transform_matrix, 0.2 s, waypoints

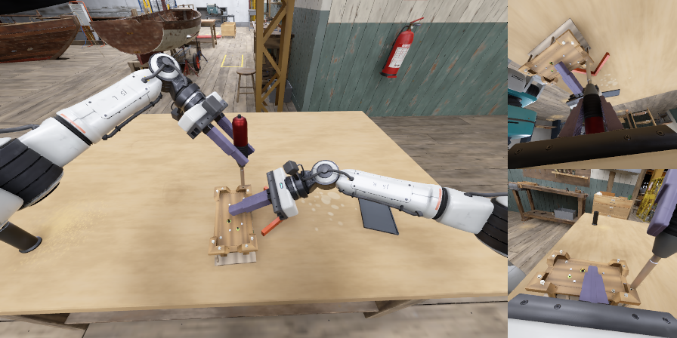R 445 42 847, -5 89 -46, 100 5 0, 0. L 525 6 979, -26 -67 -69, 93 -37 0, 36. Base. Camera 152 -3 1276, 73 -2 -68, -3 -100 0
right matrix: -0.028 0.999 -0.045 0.445 0.456 0.053 0.888 0.042 0.889 0.004 -0.457 0.847; gripper: 0.000
left matrix: 0.253 0.931 -0.264 0.525 0.645 -0.366 -0.671 0.006 -0.721 -0.001 -0.693 0.979; gripper: 0.036
base: 0.000 0.000 0.000

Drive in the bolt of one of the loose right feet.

right matrix: -0.025 0.999 -0.048 0.445 0.466 0.054 0.883 0.041 0.885 -0.001 -0.466 0.841
left matrix: 0.077 0.993 -0.086 0.528 0.687 -0.116 -0.718 0.006 -0.723 -0.004 -0.691 0.978; gripper: 0.000
